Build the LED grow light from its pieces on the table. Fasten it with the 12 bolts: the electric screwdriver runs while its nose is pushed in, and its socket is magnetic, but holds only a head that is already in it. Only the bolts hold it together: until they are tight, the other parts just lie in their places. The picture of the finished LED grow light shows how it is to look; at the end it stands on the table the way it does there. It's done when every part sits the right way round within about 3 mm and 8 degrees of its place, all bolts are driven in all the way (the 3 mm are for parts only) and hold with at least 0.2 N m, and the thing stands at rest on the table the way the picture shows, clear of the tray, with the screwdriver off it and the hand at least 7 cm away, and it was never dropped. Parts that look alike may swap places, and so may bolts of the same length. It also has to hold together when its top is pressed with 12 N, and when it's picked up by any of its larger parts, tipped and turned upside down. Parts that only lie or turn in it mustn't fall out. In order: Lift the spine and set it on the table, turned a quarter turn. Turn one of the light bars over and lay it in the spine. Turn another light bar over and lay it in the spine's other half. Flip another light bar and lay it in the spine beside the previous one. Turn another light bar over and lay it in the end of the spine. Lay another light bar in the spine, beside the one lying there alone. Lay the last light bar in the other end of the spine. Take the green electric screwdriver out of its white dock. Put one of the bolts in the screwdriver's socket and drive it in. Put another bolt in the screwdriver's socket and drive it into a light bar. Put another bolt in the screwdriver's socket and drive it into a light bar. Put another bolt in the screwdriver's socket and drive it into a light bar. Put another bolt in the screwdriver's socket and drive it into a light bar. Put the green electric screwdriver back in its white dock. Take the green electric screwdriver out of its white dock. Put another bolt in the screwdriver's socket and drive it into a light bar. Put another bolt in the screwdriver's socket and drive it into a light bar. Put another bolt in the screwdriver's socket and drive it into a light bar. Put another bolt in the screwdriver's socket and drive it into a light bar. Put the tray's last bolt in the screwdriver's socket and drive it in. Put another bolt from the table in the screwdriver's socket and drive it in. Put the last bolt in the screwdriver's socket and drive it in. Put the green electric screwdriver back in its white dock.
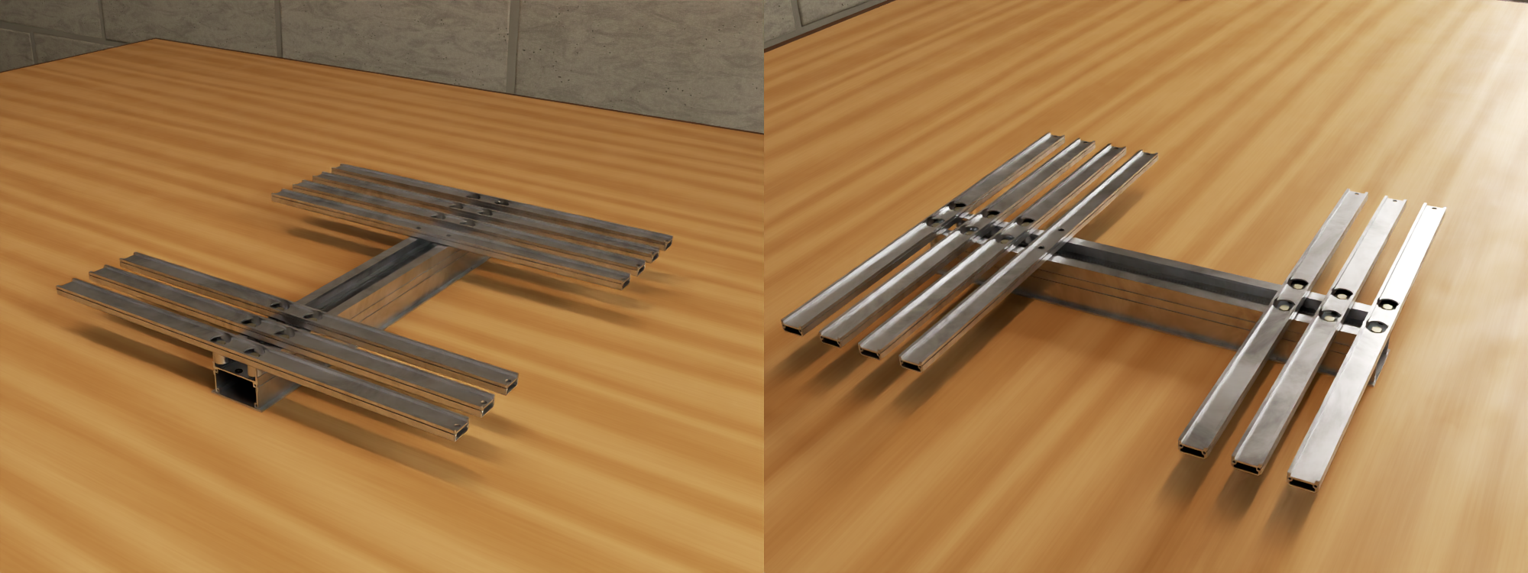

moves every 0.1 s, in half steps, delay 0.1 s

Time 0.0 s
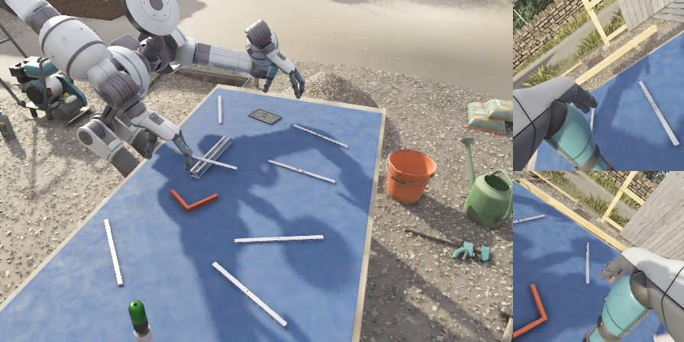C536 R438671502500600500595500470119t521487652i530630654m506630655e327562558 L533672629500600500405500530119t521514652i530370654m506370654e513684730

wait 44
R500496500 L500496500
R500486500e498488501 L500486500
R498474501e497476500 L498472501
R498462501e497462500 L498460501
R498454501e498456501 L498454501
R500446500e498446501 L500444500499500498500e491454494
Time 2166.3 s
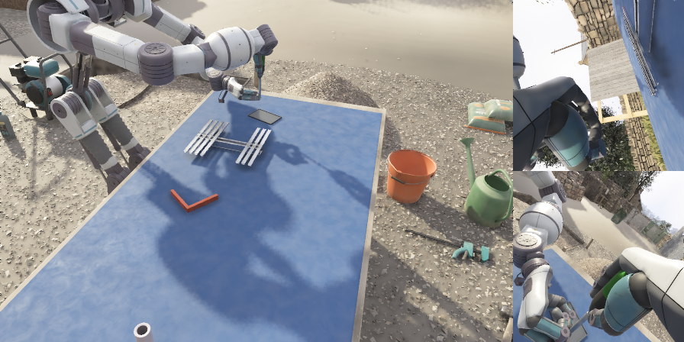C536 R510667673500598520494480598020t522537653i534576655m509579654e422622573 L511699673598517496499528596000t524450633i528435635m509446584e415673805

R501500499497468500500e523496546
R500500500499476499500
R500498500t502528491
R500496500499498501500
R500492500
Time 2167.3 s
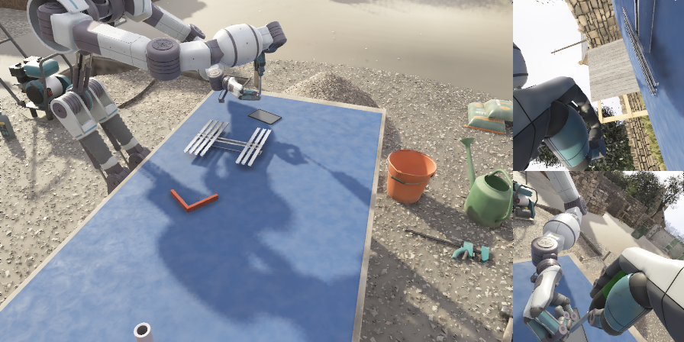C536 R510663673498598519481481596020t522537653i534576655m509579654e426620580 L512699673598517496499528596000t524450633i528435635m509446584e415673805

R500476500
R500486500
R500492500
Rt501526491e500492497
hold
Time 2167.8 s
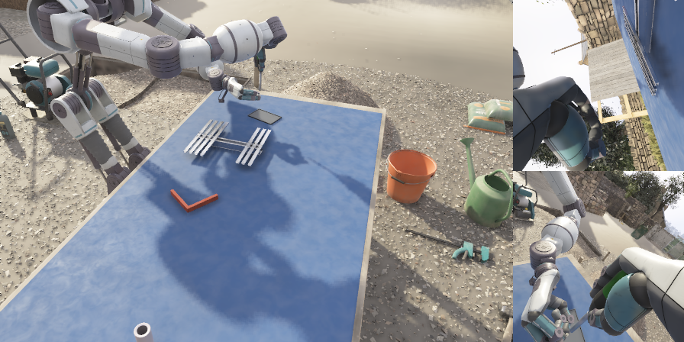C536 R510661673498598519481481596020t522537653i534576655m509579654e426619580 L511699673598517496499528596000t524450633i528435635m509446584e415673805

hold
Rt502527491
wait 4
L500500500500500494500
L500502500500500492500
L500502500500500489500
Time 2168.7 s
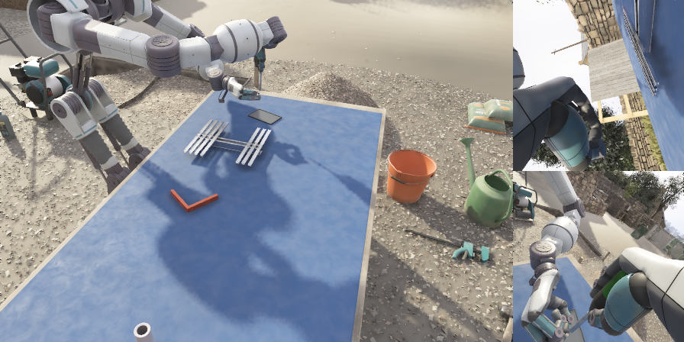C536 R510661673498598519481481596020t522537653i534576655m509579654e426618580 L512699673599515496499528596000t524450633i528435635m509446584e414675805

L500500500500500489500
Rt501527491 L500502500500500492500
hold
L500498500
hold
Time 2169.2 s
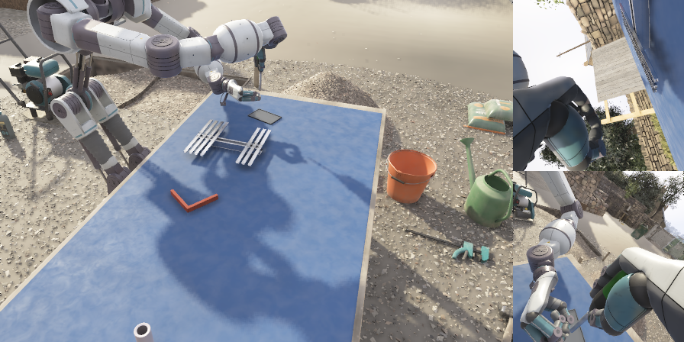C536 R510661673498598519481481596020t521537653i534576655m509579654e426618580 L512699673600509496501528596000t524450633i528435635m509446584e412677804

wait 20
R500500500
R499504499
R497510500
R499518499
R499522499
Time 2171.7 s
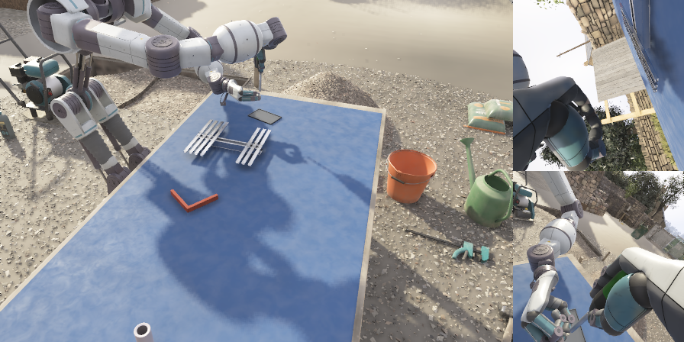C536 R510663673498598519481481596020t521537653i534576655m509579654e426619580 L512699673600509496501528596000t524450633i528435635m509446584e412677804

R501522499
R500514500
R500508500 Lt501496498
hold
hold
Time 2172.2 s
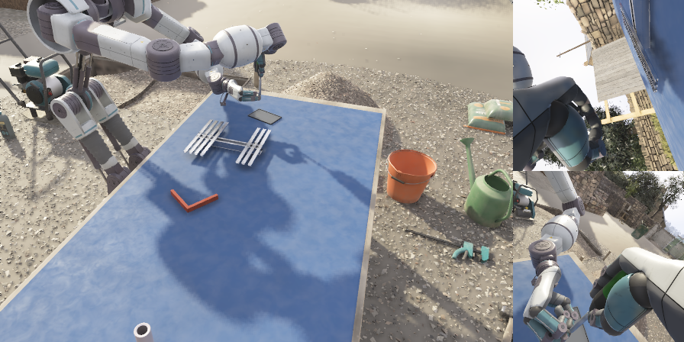C536 R510667672498598519481481596020t521537653i534576655m509579654e426622580 L512699673600509496501528596000t524450633i528435635m509446584e412677804

hold
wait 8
R500500500
hold
hold
R500498503
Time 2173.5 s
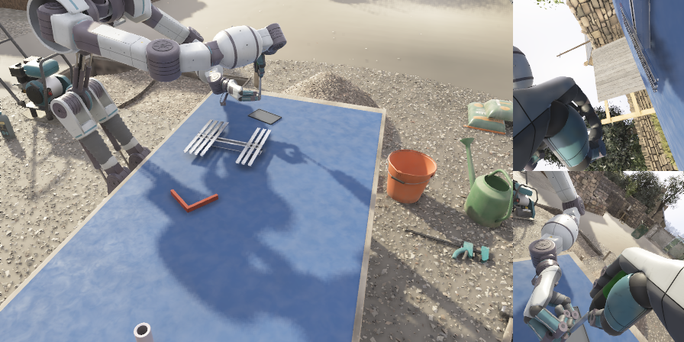C536 R510667672498598519481481596020t521537653i534576655m509579654e425622580 L512699673600509496501528596000t524450633i528435635m509446584e412677804

R500500503
hold
hold
hold
R500500500
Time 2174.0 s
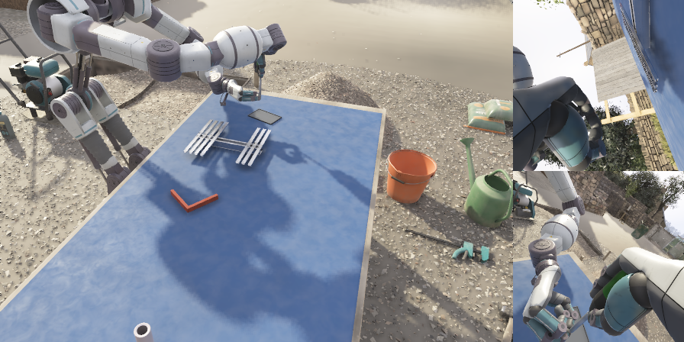C536 R510667673498598519481481596020t521537653i534576655m509579654e426622580 L512699673600509496501528596000t524450633i528435635m509446584e412677804

hold
R500498500
hold
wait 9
R497500500
hold
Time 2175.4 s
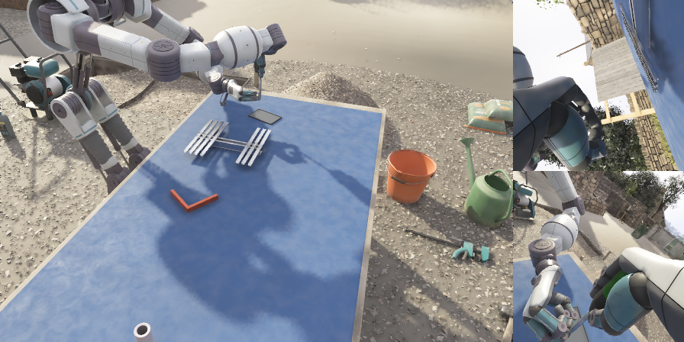C536 R510667673498598519481481596020t521537653i534576655m509579654e426622580 L512699673600509496501528596000t524450633i528435635m509446584e412677804

R497500500500510500500
R499500501500524500500
R499500499500532500500
R497498497501534499500
R499498499501532499500
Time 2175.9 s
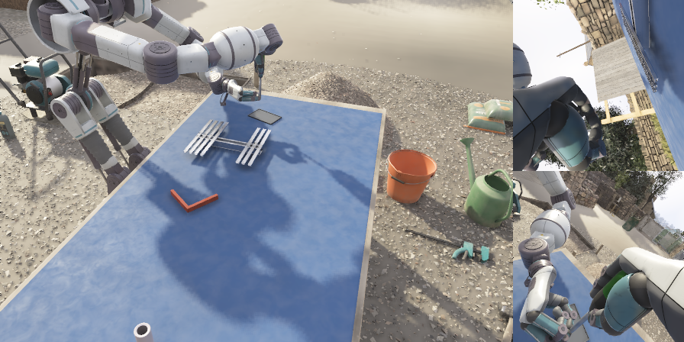C536 R510667673501598519499481598020t521537653i534576655m509579654e422622573 L512699673600509496501528596000t524450633i528435635m509446584e412677804

R497498500503532500500e479486458
R499500501503532500500
R497500500500534500500
R496500502500534500500
R497498500501532499500
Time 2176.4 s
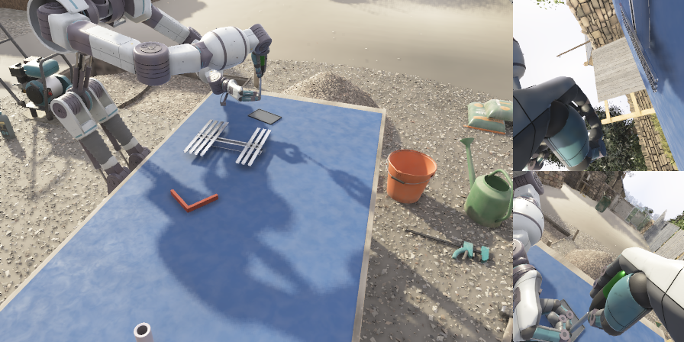C536 R509667673506598518527481594020t521537653i534576655m509579654e417618564 L512699673600509496501528596000t524450633i528435635m509446584e412677804

R499500501501532499500
R499500501500532500500e491454480 Li500502500
R499500501499534499500 Lt500496498
R499500501499534499500
R497500503500532500500
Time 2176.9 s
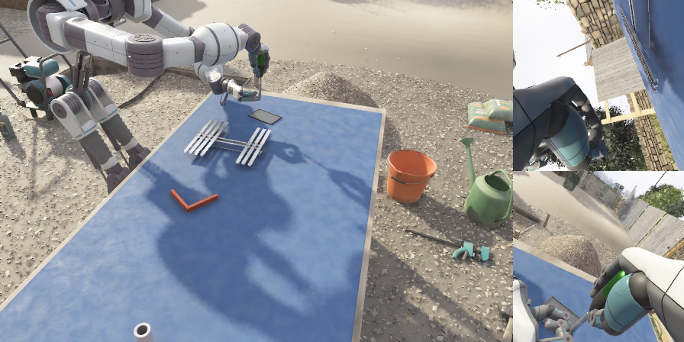C536 R510668673512598515553481582020t521537653i534576655m509579654e415606560 L512699673600509496501528596000t524450633i528435635m509446584e412677804

R499500501500532500500m499485493
R499500501500532500500
R499500501500532500500i498489496e499462504
R497500503500532500500
R499500501499532499500
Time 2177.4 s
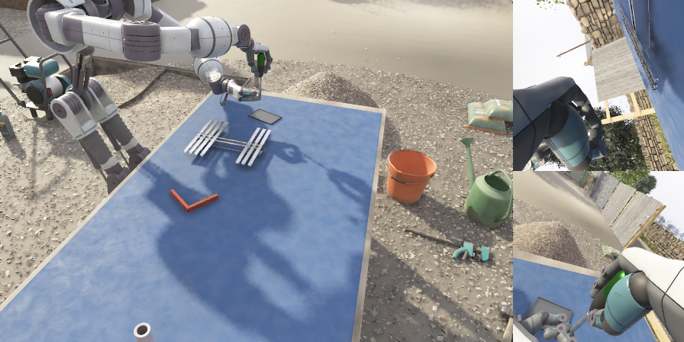C536 R510667674515598512572481566020t521537653i534576655m508579654e415597560 L512699673600509496501528596000t524451633i528435635m509446584e412677804

R497504503500532500500t502528490
R500502503500534500500i498489496m500484493
R500500503499534499500t502529490e509510511
R500500503499534499500i498488496
R499500504500532500500t502530490
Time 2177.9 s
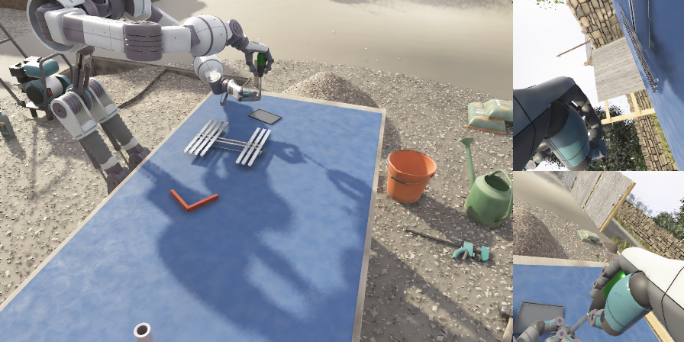C536 R510668674518598507589480540020t521537653i534576654m509579654e416600562 L512699673600509496501528596000t524451633i528435635m509446584e412677804

R500498503500532500500
R500500503500532500500e516504524 Li500502499
R500500503499534499500t502529490
R500500503497534500500
R500498503499534501500
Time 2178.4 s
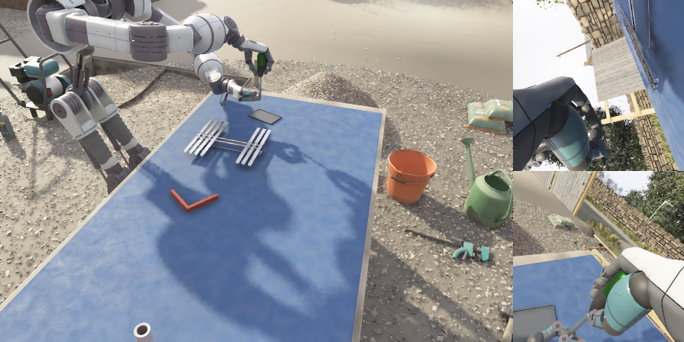C536 R510667674520598502597480513020t521537653i534576654m509579654e420602567 L512699673600509496501528596000t524451633i528435635m509446584e412677804

R500500503499532501500
R499502501499532501500e519500535
R500500503499532501500
R501500501497532500500
R501500501499522499500
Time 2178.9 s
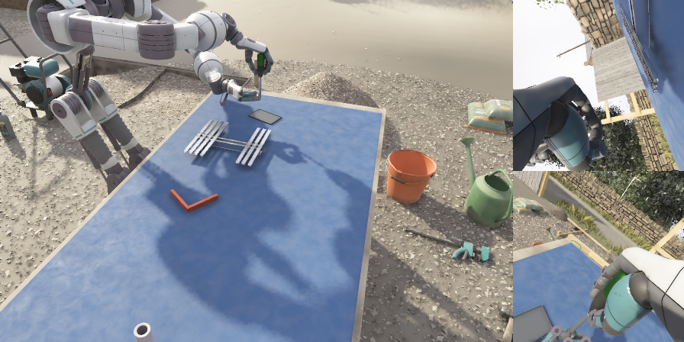C536 R510667674519598496597481486020t521537653i534576654m509579654e425602576 L512699673600509496501528596000t524451633i528435635m509446584e412677804

R500498500i498489496
R499496499499502501500
R499494499
R499490501
R500486503e499486501
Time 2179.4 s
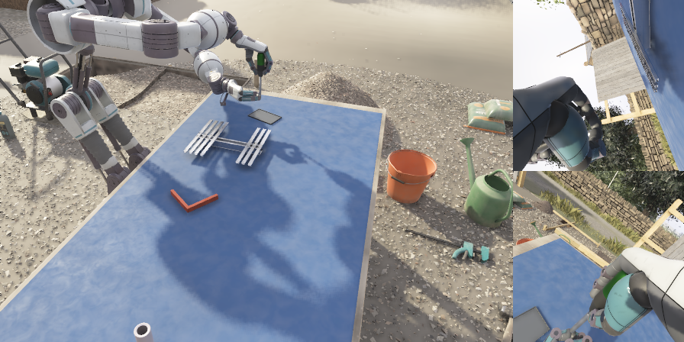C536 R510667674519598495596481482020t521537653i534576654m509579654e425602577 L512699673600509496501528596000t524450633i528435635m509446584e412677804

R500478503
R500470500
R499474499
R500478497
R500488500t503530490
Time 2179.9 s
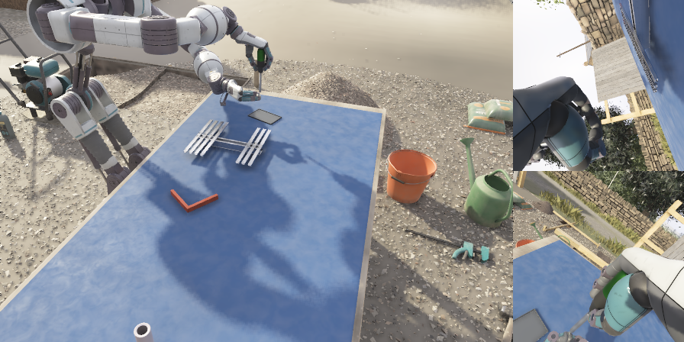C536 R510662674519598495596480482020t521537653i534576654m509579654e425599577 L512699673600509496501528596000t524450633i528435635m509446584e412677804

R500494500
hold
hold
hold
Rt502529490
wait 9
R499496499
R501490493
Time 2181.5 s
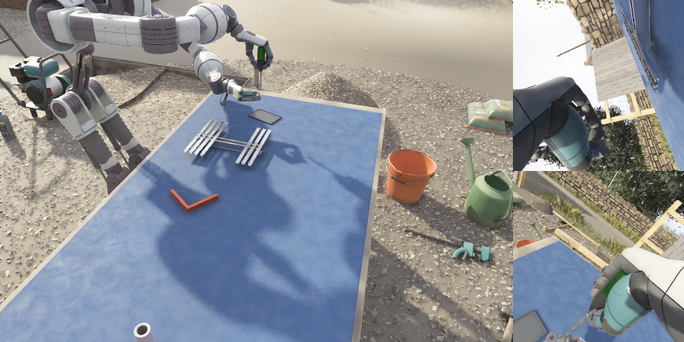C536 R510661674519598495596481482020t522537653i534576654m509579654e425599577 L512699673600509496501528596000t524450633i528435635m509446584e412677804

R501482484
R501474470501496501500e485480472
R494470453500492503500 L500500500
R489468432500486506500 L499502501499496504500
R481474419500480508500e445486415 L499506504493494510500
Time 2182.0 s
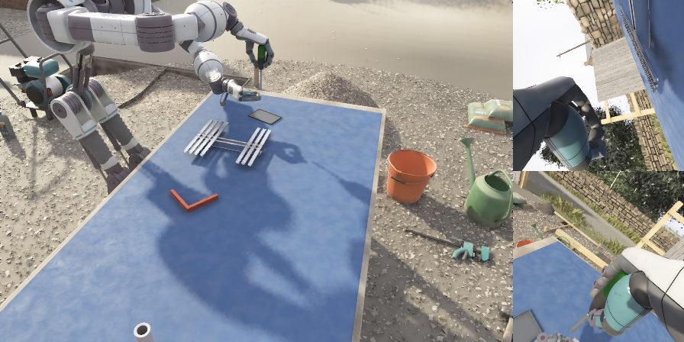C536 R509655666517598495598482487020t522537653i534576654m509579654e420595568 L512700674599510497500528596000t524450633i528435635m509446584e412677804

R472484405502472513500 L500512508488488519500
R461494398502466513500e422492396 L503520514485482527500
R459504395502464516500 L503528520480476539500
R460504394500464514500 L505532524474472545500
R460498397502464513500e411502416 L508528527473468546500e505500489
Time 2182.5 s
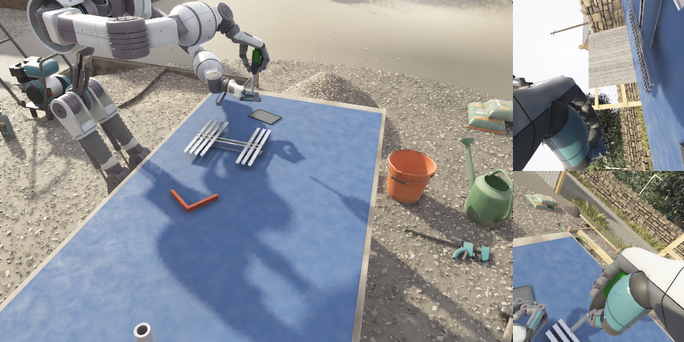C536 R500654641507600499599493515020t522537653i534576654m509579654e401595544 L512706678593536509476540589000t524450633i528435635m509446584e412679803

R456504395503468508500 L507536531473468549500
R453506395503472503500e403510422 L508534532473468549500
R450510395504474498500 L507536531472468550500
R450506395504476493500e392522431 L509534531472466550500
R452502397507478490500 L512532531473466549500
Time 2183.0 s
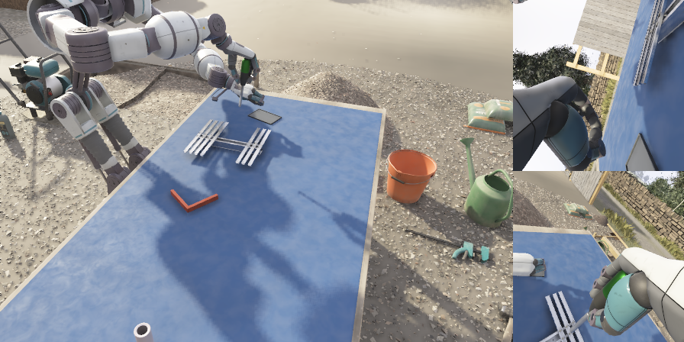C536 R489656615507600502592493539020t522537653i534576654m509579654e377598525 L513717686565574517437540566000t524450633i528435635m509446584e414679800

R453506398507480487500e388522444 L512536534473468549500
R456512404505482489500 L510542534473468549500
R463506416504484490500 L514536535473468549500e514494497
R472500433504488493500 L515532533473470546500
R480502454504492496500 L512536531477474542500
